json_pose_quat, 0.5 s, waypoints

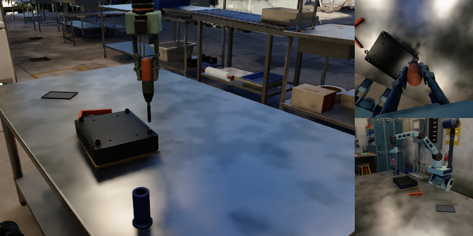R 608 -145 263, 3 0 -100, 72 -70 2, 36. Base. Camera 85 -1018 532, 54 75 -38, 81 -59 -1
{"arm": {"position": [0.608, -0.145, 0.263], "rotation": [0.006, 0.921, 0.389, 0.014], "gripper": 0.036}, "base": [0.000, 0.000, 0.000]}

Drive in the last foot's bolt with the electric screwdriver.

{"arm": {"position": [0.602, -0.152, 0.251], "rotation": [0.005, 0.920, 0.391, 0.016], "gripper": 0.027}}
